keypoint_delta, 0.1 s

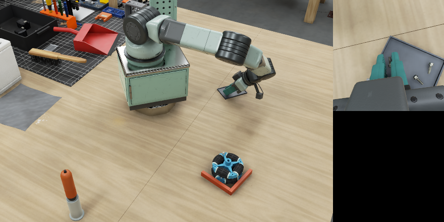R 275 1057 1332, -54 77 34, 54 0 84, 13. Camera 1082, 0 66 75, 100 0 0

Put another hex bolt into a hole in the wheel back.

R501504500500500500500500500
